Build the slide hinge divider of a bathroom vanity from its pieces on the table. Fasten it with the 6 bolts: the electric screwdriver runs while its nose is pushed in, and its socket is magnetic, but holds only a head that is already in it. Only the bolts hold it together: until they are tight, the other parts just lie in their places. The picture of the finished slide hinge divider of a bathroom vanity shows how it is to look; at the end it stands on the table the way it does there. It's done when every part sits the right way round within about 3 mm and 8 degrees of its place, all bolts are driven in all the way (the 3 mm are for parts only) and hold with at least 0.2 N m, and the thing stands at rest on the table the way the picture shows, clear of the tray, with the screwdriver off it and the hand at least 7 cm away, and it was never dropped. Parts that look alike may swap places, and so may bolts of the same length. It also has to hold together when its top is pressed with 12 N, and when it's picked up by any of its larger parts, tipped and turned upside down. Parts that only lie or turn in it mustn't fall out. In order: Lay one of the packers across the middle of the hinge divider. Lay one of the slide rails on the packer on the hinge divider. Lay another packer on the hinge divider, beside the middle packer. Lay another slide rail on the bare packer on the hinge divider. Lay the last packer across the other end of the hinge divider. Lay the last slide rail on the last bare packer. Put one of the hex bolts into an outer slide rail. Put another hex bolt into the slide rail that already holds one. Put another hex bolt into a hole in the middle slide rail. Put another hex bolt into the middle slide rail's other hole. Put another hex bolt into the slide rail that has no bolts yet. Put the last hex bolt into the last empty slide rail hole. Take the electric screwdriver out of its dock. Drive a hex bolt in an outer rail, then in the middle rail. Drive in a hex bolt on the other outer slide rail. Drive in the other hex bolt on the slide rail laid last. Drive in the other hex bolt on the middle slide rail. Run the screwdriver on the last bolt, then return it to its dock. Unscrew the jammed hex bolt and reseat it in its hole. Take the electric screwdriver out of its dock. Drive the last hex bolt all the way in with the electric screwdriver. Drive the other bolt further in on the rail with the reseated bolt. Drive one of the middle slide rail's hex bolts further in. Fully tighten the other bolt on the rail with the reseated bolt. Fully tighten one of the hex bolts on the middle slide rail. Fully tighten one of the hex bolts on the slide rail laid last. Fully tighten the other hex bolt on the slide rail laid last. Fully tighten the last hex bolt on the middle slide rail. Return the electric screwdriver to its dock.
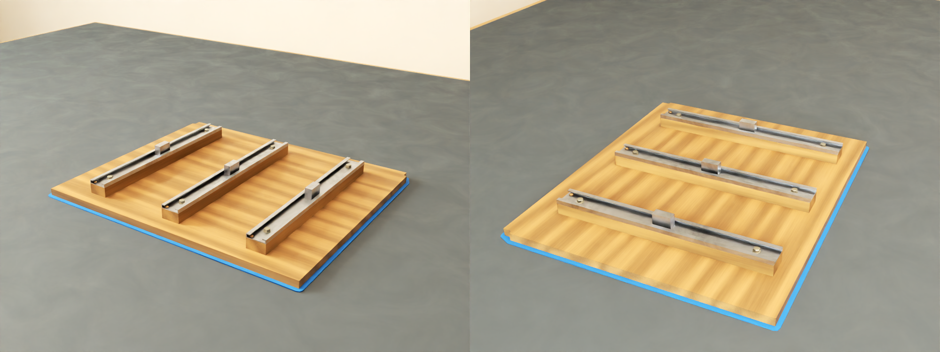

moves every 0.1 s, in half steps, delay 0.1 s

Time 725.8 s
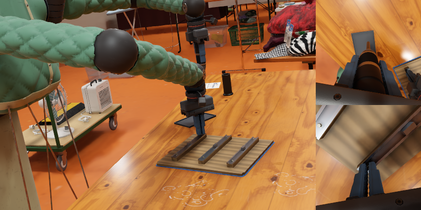C517 R517655648499600500409499459005e463550544 L530603709502600502529501404035e466533818

R499516498501428497500
R500516496500408500500
R500516496500398500500e507494519
R500516496500394500500
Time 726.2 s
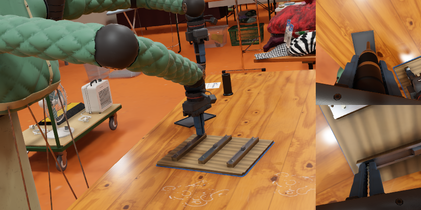C517 R517655648498600499452498412005e465545545 L529603709502600502529501404035e466533818

R499516498501416497500
R499516498499458498500
hold
hold
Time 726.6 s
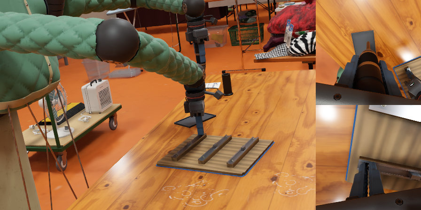C517 R517655648500600499488499401005e465544546 L529603709502600502529501404035e466533818

hold
hold
hold
hold
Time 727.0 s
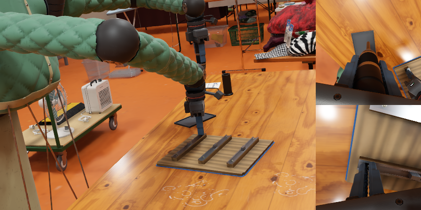C517 R517655648499600499488499401005e465544546 L530603709502600502529501404035e466533818

hold
hold
hold
hold
R497512499
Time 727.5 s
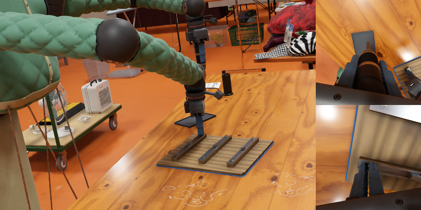C517 R517655648499600499488499401005e465544546 L529603709502600502529501404035e466533818

R497508499
R497504499
R497500499
hold
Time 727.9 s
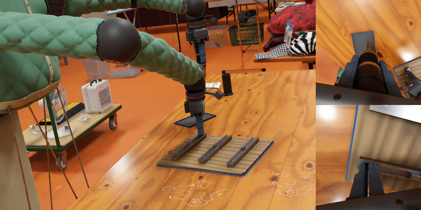C517 R517655648499600499488499401005e465544545 L530603709502600502529501404035e466533818

hold
hold
hold
hold
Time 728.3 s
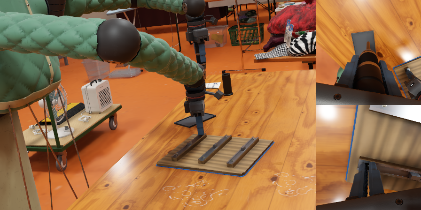C517 R517655648499600499488499401005e465543545 L530603709502600502529501404035e466533818

hold
hold
hold
hold
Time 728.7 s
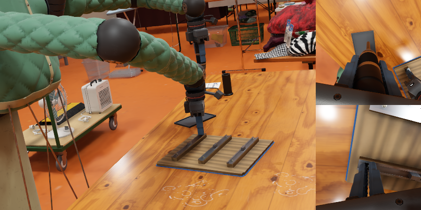C517 R517655648500600499488499401005e465543545 L530603709502600502529501404035e466533818

hold
hold
hold
hold
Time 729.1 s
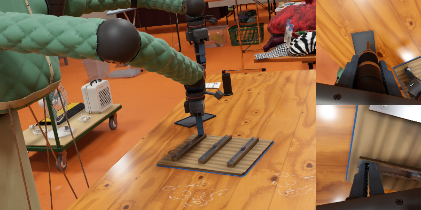C517 R517655648499600499488499401005e465543545 L530603709502600502529501404035e466533818

hold
hold
hold
hold
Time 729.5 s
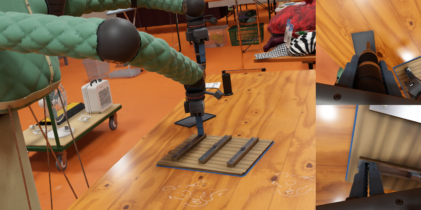C517 R517655648500600499488499401005e465543545 L530603709502600502529501404035e466533818

hold
hold
hold
hold
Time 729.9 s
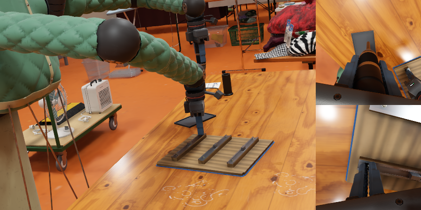C517 R517655648499600499488499401005e465543546 L530603709502600502529501404035e466533818

hold
hold
hold
hold
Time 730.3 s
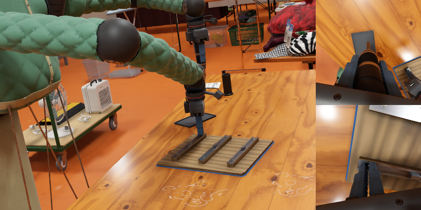C517 R517655648499600499488499401005e465543545 L530603709502600502529501404035e466533818

hold
hold
hold
hold
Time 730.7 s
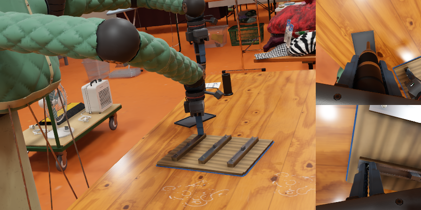C517 R517655648499600500488500401005e465543545 L530603709502600502529501404035e466533818

hold
hold
hold
hold
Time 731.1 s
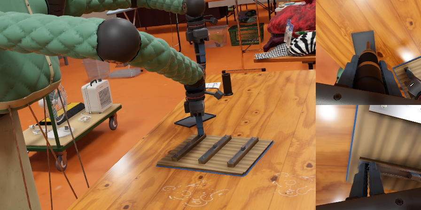C517 R517655648499600500488499401005e465543545 L530603709502600502529501404035e466533818

hold
hold
hold
hold
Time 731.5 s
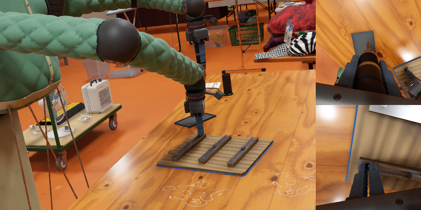C517 R517655648499600499488499401005e465543545 L530603709502600502529501404035e466533818

hold
hold
hold
hold
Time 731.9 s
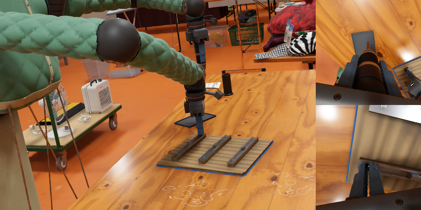C517 R517655648500600499488499401005e465543545 L530603709502600502529501404035e466533818

hold
hold
hold
hold
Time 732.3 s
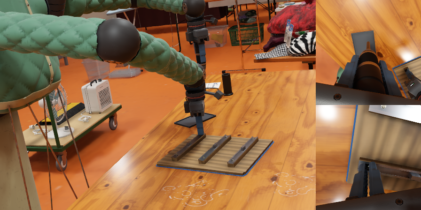C517 R517655648499600499488499401005e465543545 L530603709502600502529501404035e466533818

hold
hold
hold
hold
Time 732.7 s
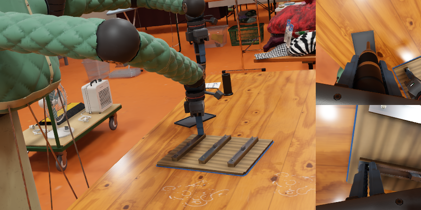C517 R517655648499600500488500401005e465543545 L530603709502600502529501404035e466533818

hold
hold
R499500498
hold
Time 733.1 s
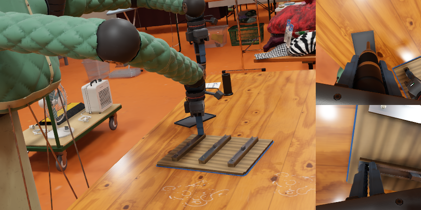C517 R517655648499600499488499401005e465543545 L530603709502600502529501404035e466533818

hold
hold
hold
R499500498
